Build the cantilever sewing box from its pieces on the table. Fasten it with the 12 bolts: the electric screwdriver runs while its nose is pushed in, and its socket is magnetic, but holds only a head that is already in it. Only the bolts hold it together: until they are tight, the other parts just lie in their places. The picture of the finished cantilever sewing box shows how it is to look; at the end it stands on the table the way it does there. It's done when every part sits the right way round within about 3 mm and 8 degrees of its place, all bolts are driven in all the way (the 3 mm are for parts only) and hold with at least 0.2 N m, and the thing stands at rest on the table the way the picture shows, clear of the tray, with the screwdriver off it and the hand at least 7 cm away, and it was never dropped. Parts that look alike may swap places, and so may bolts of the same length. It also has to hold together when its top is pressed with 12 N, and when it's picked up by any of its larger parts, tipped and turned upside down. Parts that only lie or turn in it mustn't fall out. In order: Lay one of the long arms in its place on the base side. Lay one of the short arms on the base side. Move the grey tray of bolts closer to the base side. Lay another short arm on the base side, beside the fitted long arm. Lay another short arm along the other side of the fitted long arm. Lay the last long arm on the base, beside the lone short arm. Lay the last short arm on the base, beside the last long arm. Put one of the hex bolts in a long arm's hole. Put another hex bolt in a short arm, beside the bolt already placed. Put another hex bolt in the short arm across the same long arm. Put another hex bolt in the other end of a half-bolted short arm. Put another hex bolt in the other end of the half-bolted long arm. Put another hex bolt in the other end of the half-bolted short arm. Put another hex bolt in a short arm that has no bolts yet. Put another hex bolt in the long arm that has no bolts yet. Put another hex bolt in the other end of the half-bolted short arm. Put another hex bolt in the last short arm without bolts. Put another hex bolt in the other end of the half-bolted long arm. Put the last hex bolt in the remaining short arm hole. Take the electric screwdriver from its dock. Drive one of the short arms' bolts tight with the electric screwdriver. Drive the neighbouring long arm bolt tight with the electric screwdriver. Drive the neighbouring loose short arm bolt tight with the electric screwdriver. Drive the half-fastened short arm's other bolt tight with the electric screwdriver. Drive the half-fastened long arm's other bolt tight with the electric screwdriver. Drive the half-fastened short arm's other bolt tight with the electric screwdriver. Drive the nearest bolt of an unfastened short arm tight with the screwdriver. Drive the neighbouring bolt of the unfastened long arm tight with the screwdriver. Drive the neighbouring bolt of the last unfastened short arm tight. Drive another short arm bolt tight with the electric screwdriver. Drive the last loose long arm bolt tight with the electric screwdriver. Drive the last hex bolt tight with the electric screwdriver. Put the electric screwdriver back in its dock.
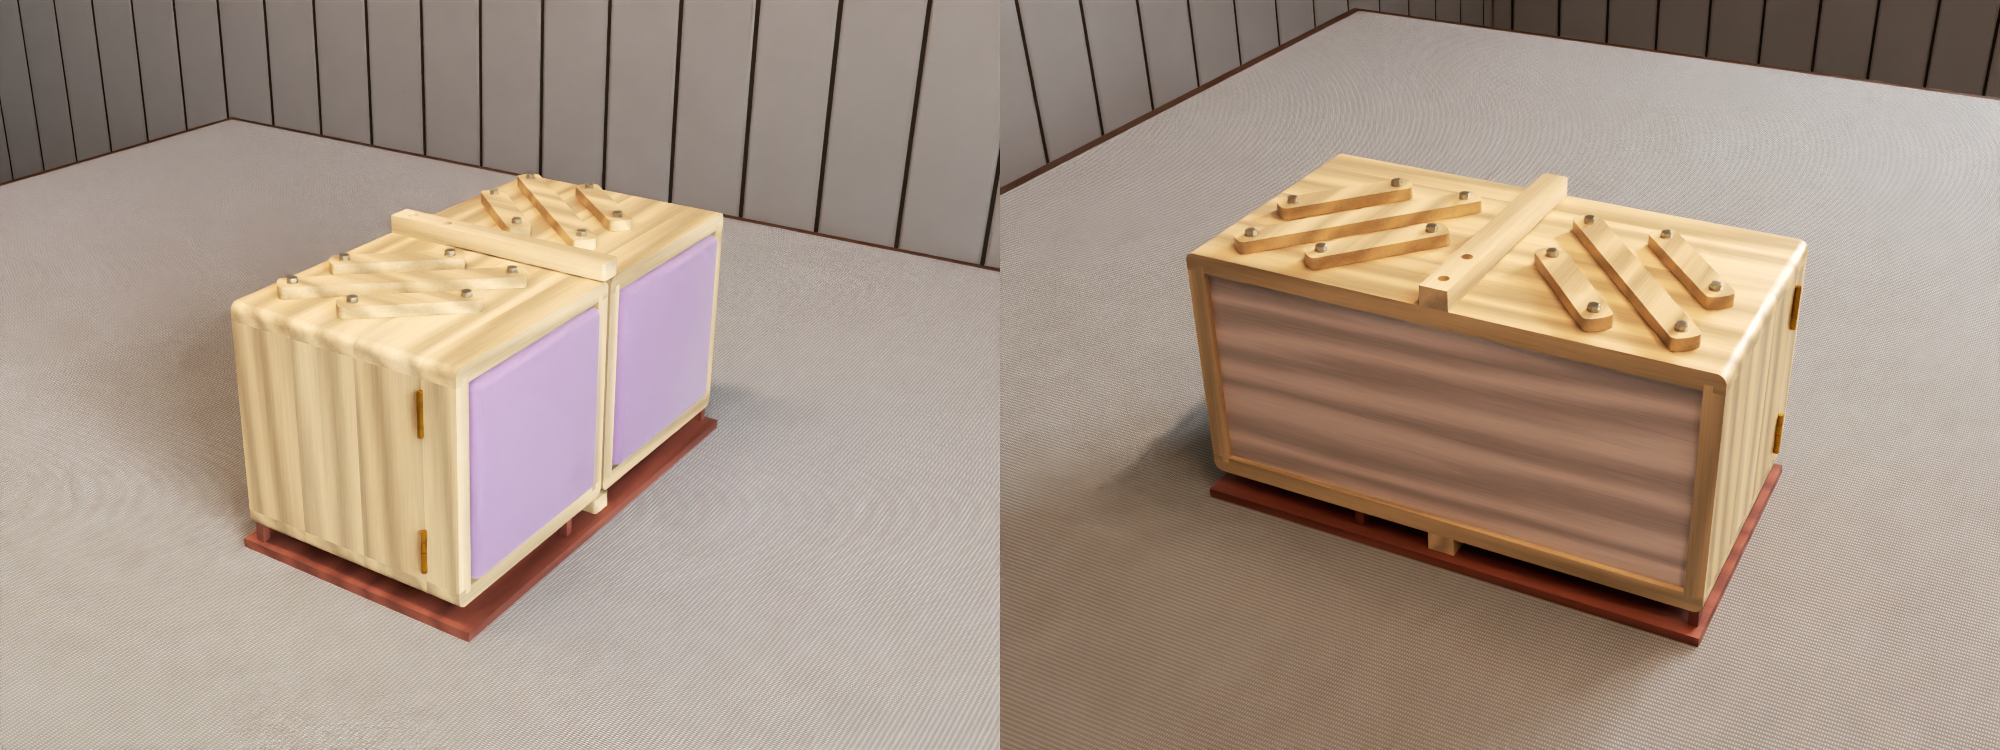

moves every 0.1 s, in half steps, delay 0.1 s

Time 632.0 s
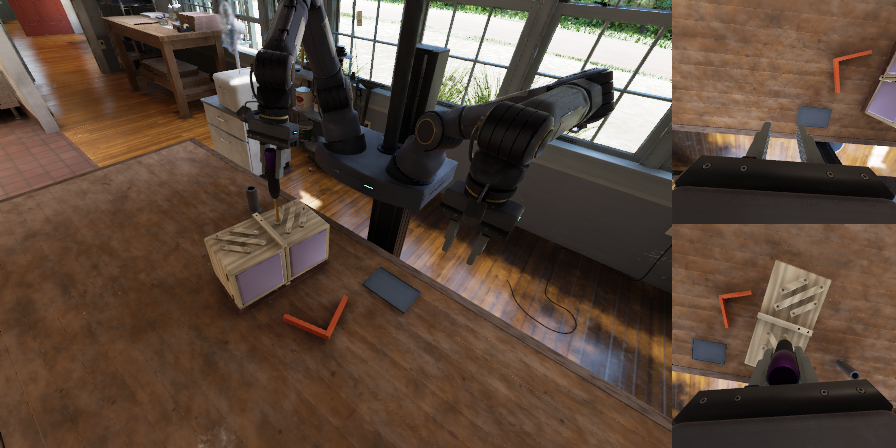C541 R466604407492598484409499542029e478515489 L563601344500600500423500563036e620546398

hold
R500508503
hold
R500508503
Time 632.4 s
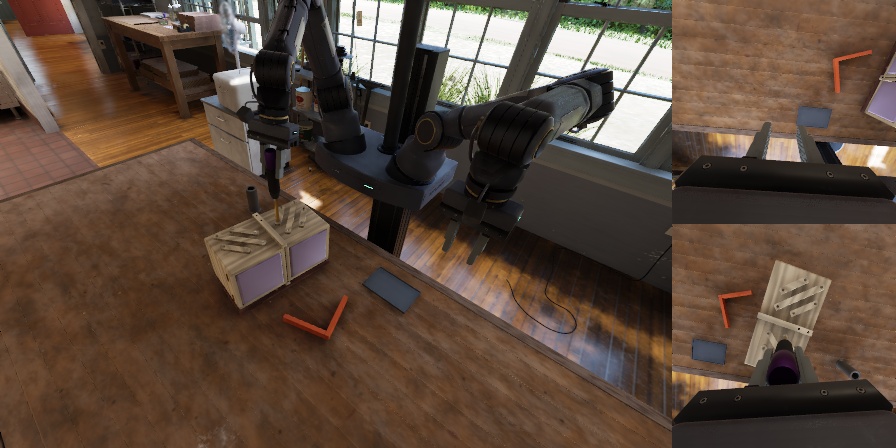C541 R466604407492598484409499542029e478515489 L563601344500600500423500563036e620546398

hold
R500508503
hold
R500508503
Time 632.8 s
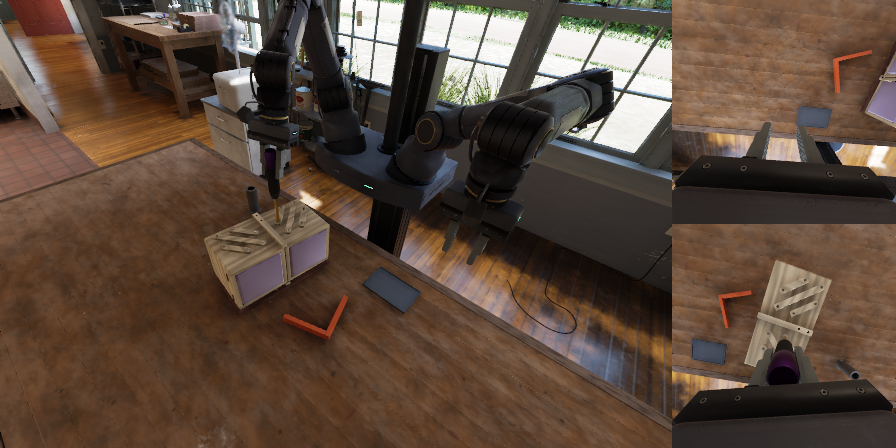C541 R466604407492598484409499542029e478515489 L563601344500600500423500563036e620546398

hold
R500508503
hold
R500508503
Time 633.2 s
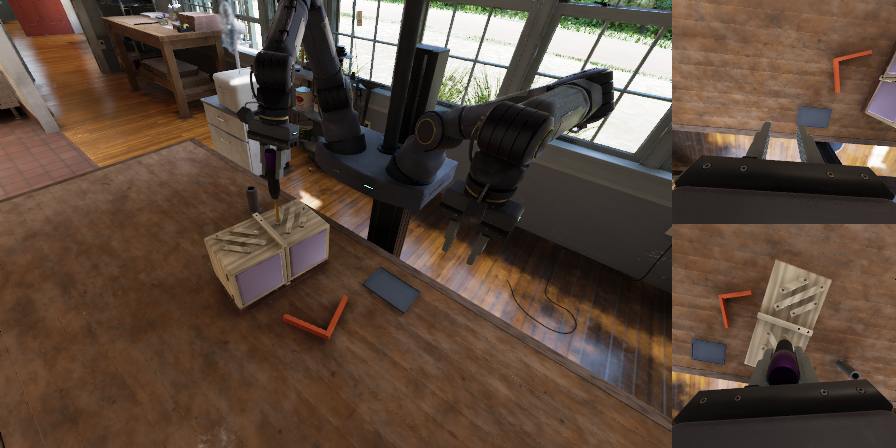C541 R466604407492598484409499542029e478515489 L563601344500600500423500563036e620546398

hold
R500508503
hold
R500508503
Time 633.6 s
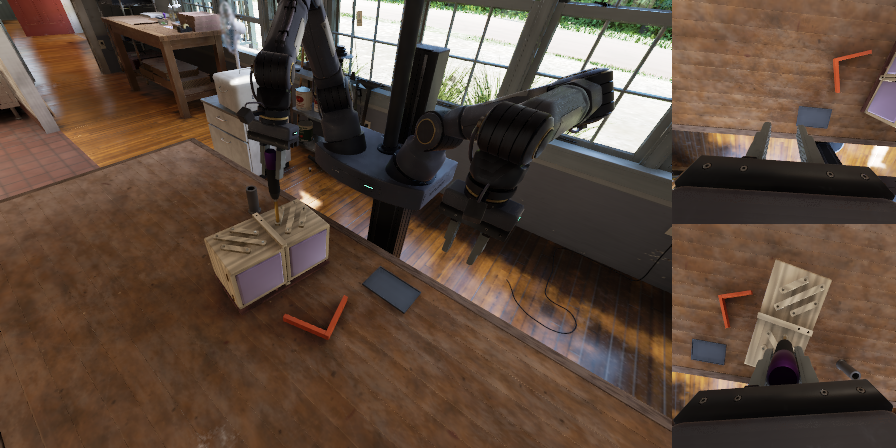C541 R466604407492598484409499542029e477515489 L563601344500600500423500563036e620546398

hold
hold
hold
hold
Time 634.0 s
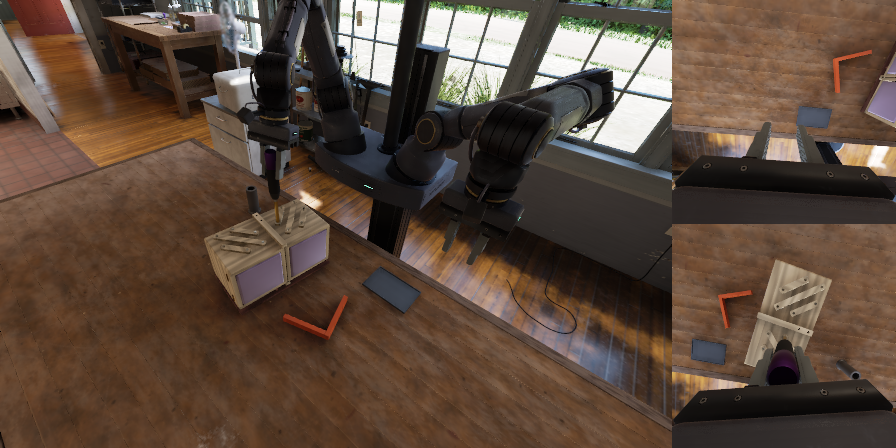C541 R466604407492598484409500542029e477515489 L563601344500600500423500563036e620546398

R500508503
hold
hold
R500508503
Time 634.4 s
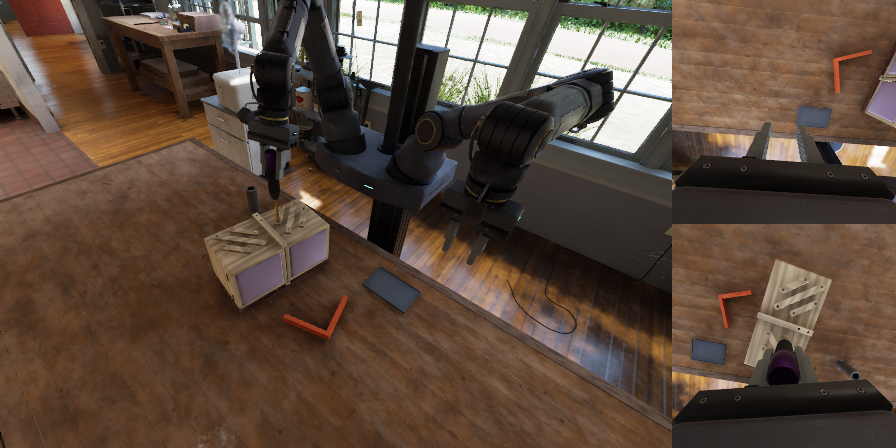C541 R466604407492598484409500542029e477515489 L563601344500600500423500563036e620546398

hold
hold
R500510503
hold
